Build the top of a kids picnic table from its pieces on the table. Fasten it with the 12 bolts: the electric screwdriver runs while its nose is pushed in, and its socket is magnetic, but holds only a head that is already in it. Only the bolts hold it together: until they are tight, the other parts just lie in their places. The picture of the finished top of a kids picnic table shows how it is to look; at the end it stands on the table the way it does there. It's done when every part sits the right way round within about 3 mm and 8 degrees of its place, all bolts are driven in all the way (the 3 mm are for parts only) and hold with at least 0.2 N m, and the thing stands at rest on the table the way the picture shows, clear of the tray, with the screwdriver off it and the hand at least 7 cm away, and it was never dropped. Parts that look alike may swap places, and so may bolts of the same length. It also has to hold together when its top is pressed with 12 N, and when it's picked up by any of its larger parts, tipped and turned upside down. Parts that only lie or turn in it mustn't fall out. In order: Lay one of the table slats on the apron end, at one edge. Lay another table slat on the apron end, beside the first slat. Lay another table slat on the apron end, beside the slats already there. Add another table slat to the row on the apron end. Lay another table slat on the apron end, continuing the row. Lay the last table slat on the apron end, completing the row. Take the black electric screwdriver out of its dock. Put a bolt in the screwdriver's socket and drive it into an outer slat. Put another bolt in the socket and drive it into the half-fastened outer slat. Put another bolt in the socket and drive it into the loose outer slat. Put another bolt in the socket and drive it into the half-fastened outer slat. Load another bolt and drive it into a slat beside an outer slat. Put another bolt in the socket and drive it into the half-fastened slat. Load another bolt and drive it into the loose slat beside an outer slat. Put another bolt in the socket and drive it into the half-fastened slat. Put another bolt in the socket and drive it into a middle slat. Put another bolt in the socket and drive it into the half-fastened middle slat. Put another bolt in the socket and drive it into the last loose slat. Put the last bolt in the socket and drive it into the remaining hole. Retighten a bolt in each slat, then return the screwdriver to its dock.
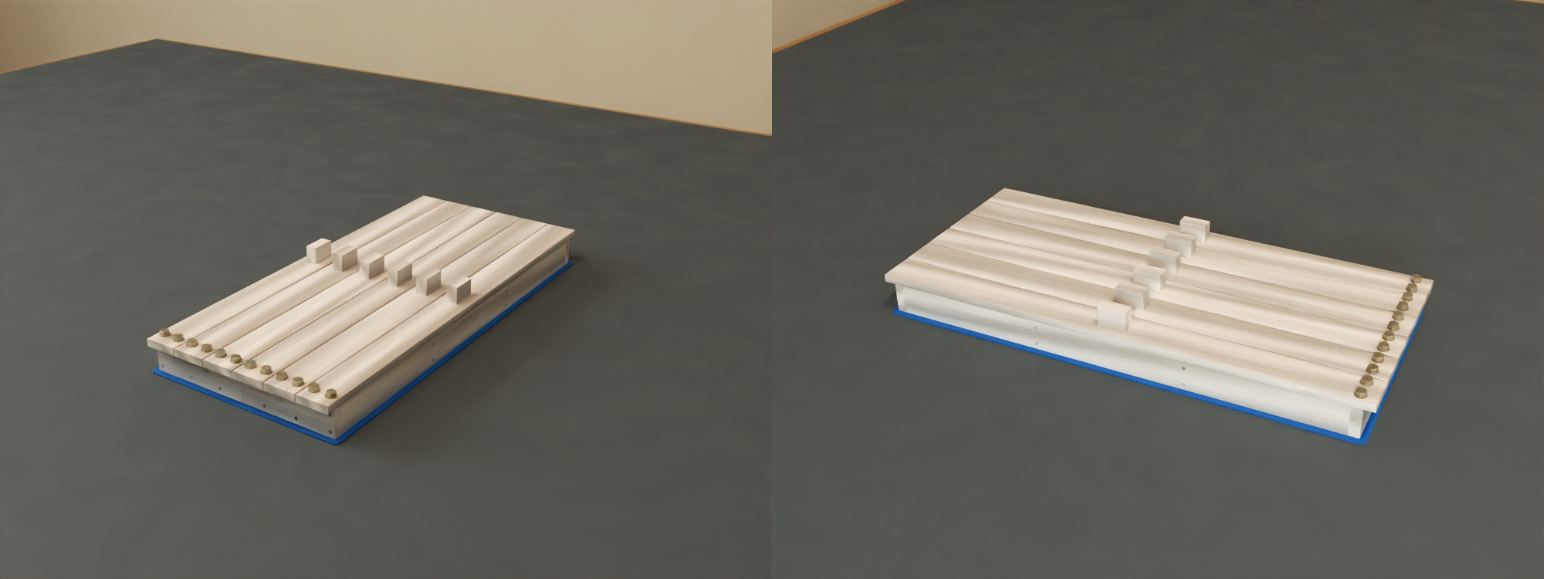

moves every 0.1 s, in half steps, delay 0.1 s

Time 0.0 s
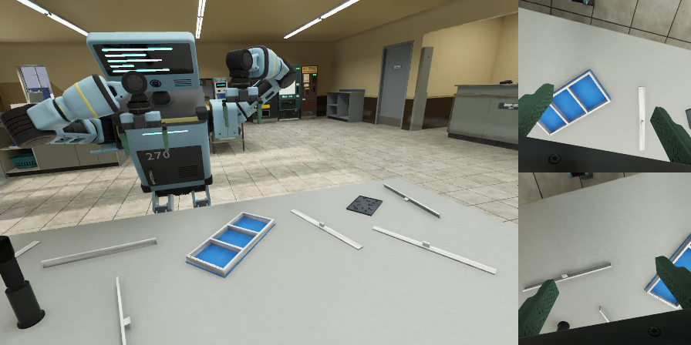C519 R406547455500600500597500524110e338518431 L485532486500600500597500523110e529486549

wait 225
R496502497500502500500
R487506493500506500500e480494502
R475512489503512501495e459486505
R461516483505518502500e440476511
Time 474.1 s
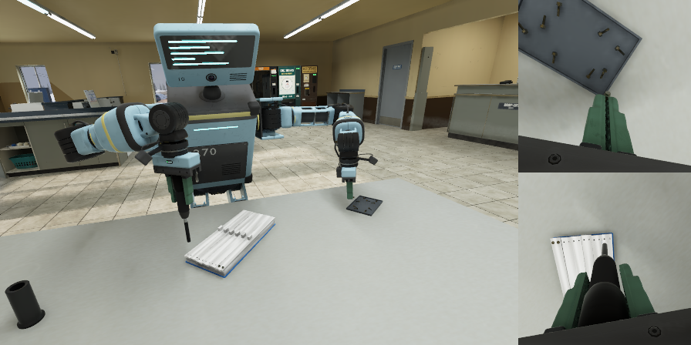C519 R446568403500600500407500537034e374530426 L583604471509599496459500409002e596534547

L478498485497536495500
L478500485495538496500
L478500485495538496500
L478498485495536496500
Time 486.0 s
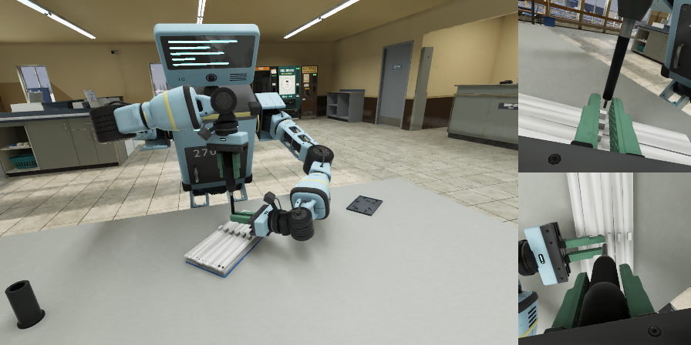C519 R476561427499600499407500537034e400518426 L475593427410508544544500590012e551565471

hold
R496492497 L506506499499500498500
R489488492 L514508497497500495500
R472492479e472492500 L514512504495500487503
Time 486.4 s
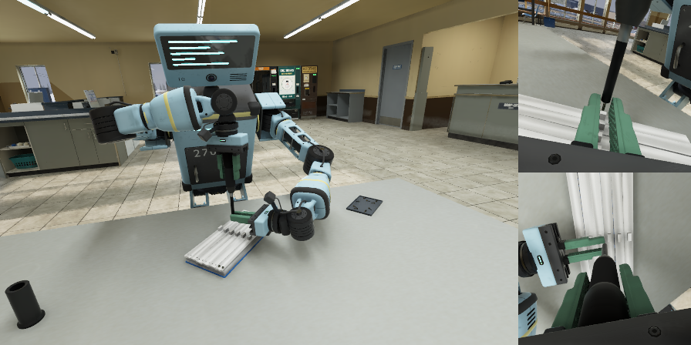C519 R475561427499600499407500537034e400518426 L475593427410509544544500590012e551565471

R455500465 L507518517490500478497e530476508
R443510456e443508497 L494518526487500473500
R433522450500500500500 L486520536486500471496e541472511
R433516446499500498500e432512502 L481508531483500470500
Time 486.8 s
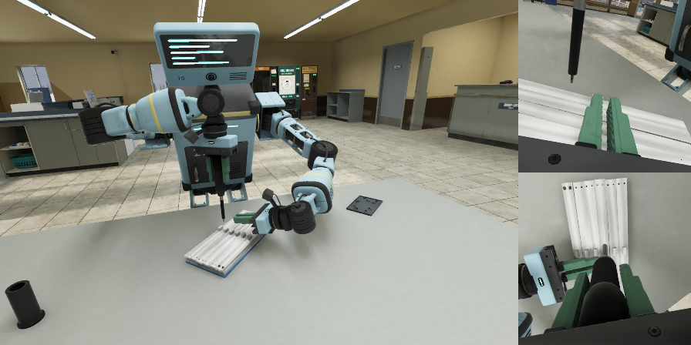C519 R467562420499600499407499537034e391520425 L477597430413524543544499590007e556560473

R429530448 L480522539487500468500
R439518449499500498500 L481506531483500470500
R444528458 L482516538486500471495
R460524470 L485512534486500471500
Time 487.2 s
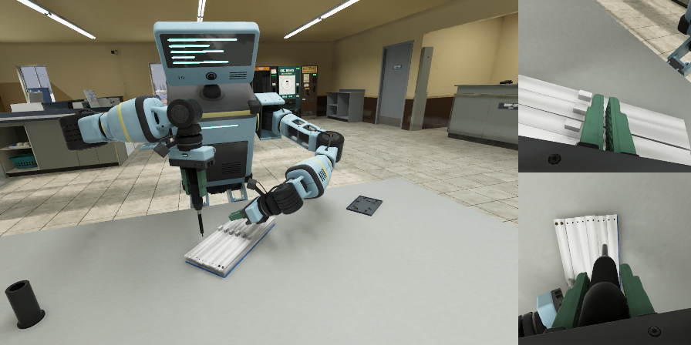C519 R452567409501600499407501537034e377523426 L472600438421548538544500590005e562552474

R476528481 L484514532486500471500
R488526491 L485518527487500477500
R494520497 L490524519491500484500
R497510499 L495522512494500490500
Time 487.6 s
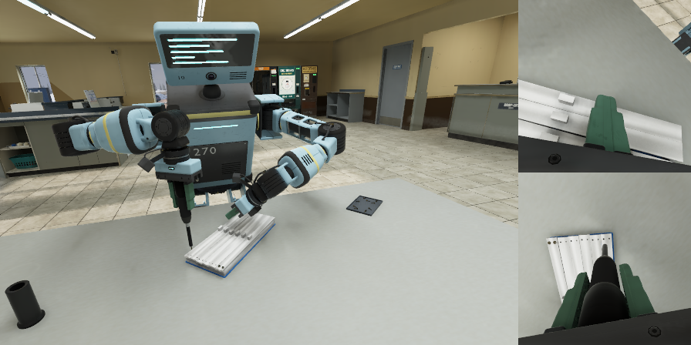C519 R446573404501600499407501537034e372527426 L469603445432566532544500590000e563544473

R500502500 L497518506
L498510501
hold
hold
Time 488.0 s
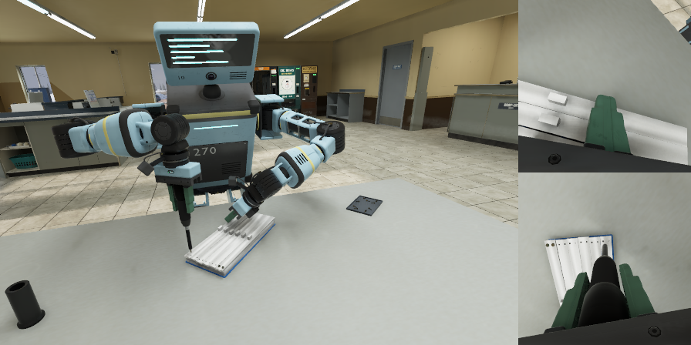C519 R446575404501600499407501537034e372527426 L468607446436570531544501590000e562544472

hold
hold
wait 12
R499500498
R499502494
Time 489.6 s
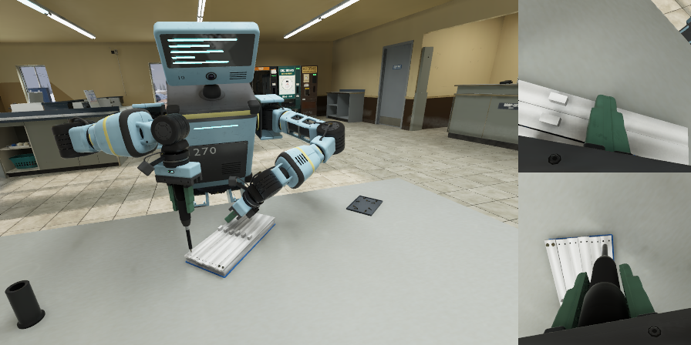C519 R446575404501600499407501537034e372527426 L468607446436570531544501590000e562544472

R498504492
R499502494
R500502496
hold
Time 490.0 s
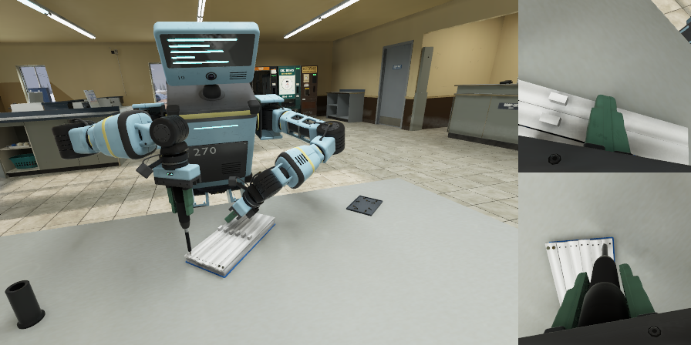C519 R445576402501600499407501537034e372528426 L468607446436570531544501590000e562544472

R500502500
hold
R500500500
R500502500
R500504500
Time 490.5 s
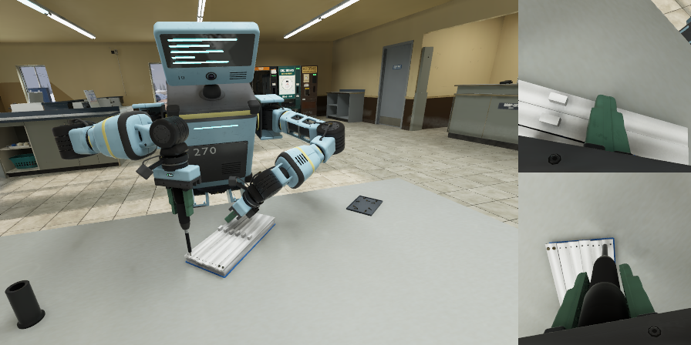C519 R445576402501600499407501537034e372528426 L468607446436570531544501590000e562544472

R500498500
hold
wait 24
R500496500
hold
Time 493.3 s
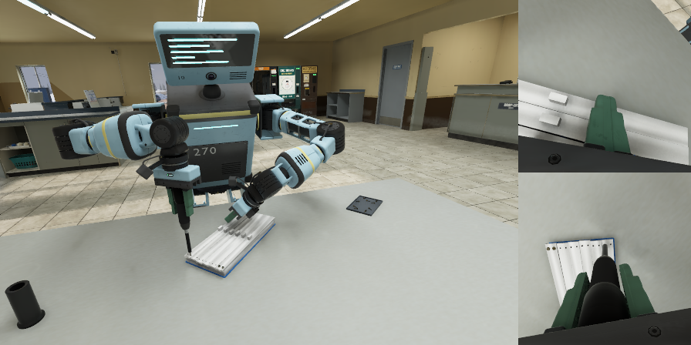C519 R445576402501600499407501537034e372528426 L468607446436570531544501590000e562544472

R503498501
hold
R500500500
R500502500
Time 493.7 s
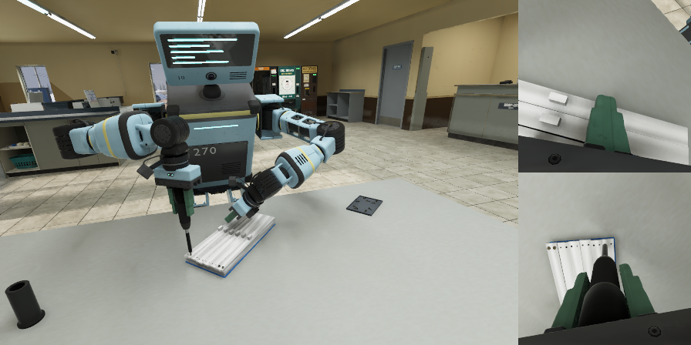C519 R446576402501600499407501537034e372528426 L468607446436570531544501590000e562544472

R500502500
R500502500
R498502501
R498502501
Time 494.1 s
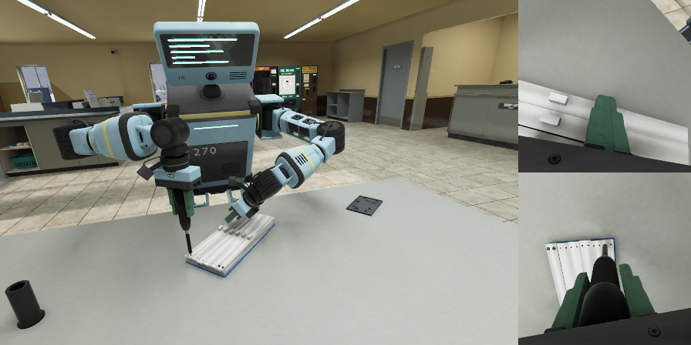C519 R446577402501600499407501537034e372529426 L468607446436570531544501590000e562544472

R497502499
R497502499
R498504501
hold
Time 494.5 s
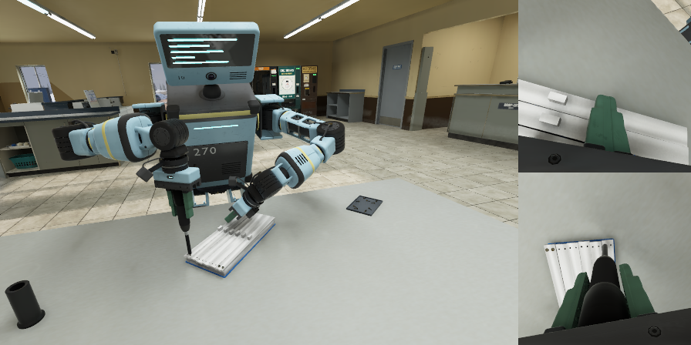C519 R445578402501600499407501537034e372529426 L468607446436570531544501590000e562544472

R500504500500500500500
R500498500
hold
hold
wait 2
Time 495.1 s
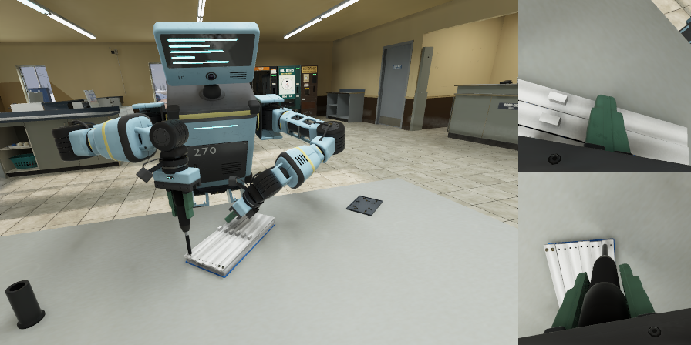C519 R445578402501600499407501537034e372529426 L468607446436570531544501590000e562544472

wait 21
R501500497
R503500496 L500502500
R504500500
R504500503
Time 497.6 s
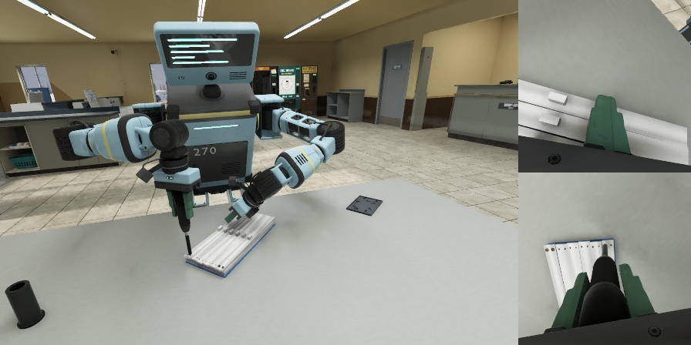C519 R445578402501600500407501537034e372529426 L468607446436570531544501590000e562544472

R500500504
R497500504
R495500503
R496500500
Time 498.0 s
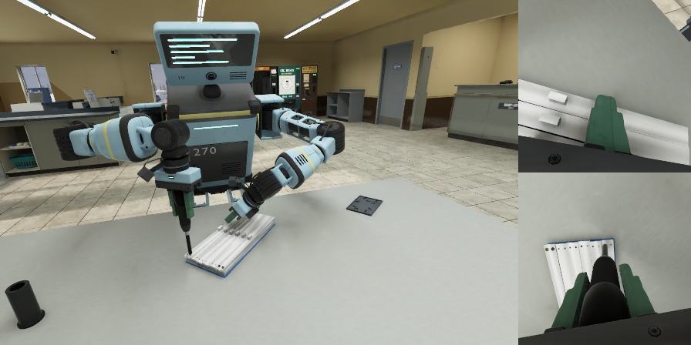C519 R445578402501600499407501537034e372529426 L468608446436570531544501590000e562544472

R496500497
R498500497
R501500497
hold
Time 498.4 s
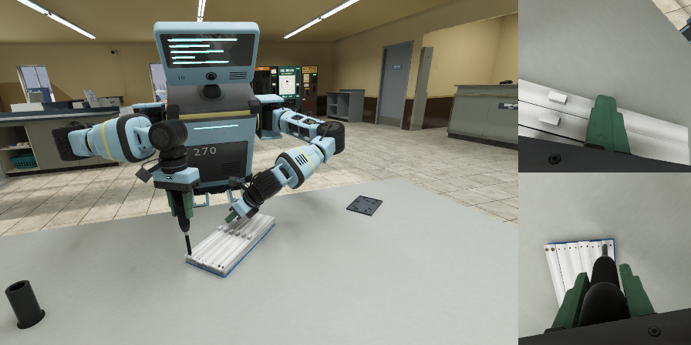C519 R445578402502600499407502537034e371529426 L468608446436570531544501590000e562544472

R503500498
R503500501
hold
R499500503
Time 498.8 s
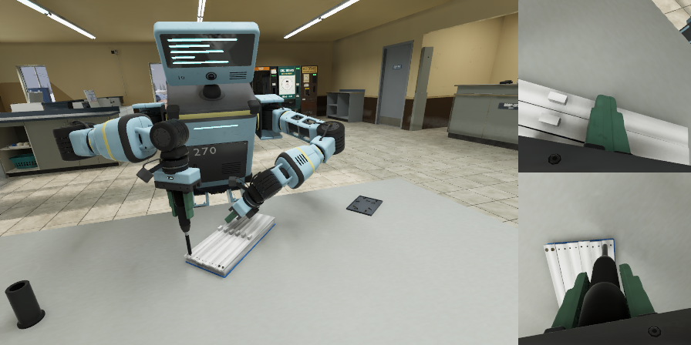C519 R445578402500600499407501537034e372529426 L468608446436570531544501590000e562544472

R499500503
R499500503
R498500501
R497500499
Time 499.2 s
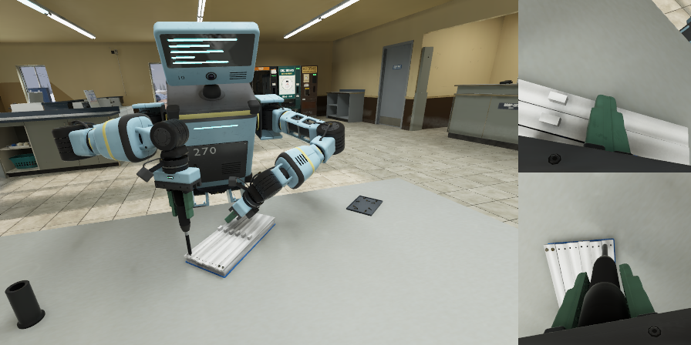C519 R445578402501600499407501537034e372529426 L468608446436570531544501590000e562544472

L500502500
R500500500 L500504500
L500504500
L500504500
